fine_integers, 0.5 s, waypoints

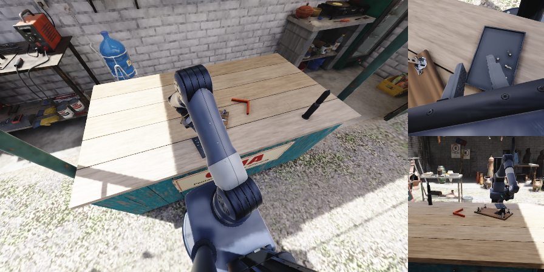R 461 -5 834, -57 -46 -68, -64 76 3, 36. Base. Camera 10 132 1469, 54 -18 -82, -31 -95 0
46058,-548,83448,8181,-21909,3170,3564,0,0,0

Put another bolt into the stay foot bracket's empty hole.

41438,4758,80721,8815,-18644,3714,3564,1,-4,-2
